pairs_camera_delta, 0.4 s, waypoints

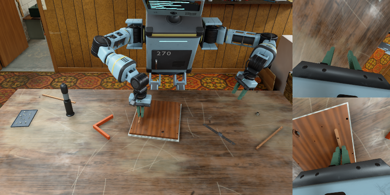R -30 92 1232, 1 82 57, -99 -9 15, 6. L 510 -17 1275, -25 76 60, -34 -65 68, 43. Base. Camera 1587, 0 -83 -56

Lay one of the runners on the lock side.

R: position x=+0 y=+0 z=+0 grip=-6 | L: position x=+82 y=+32 z=+3 rotation rx=+3.1 ry=-21.3 rz=-27.4 grip=-1
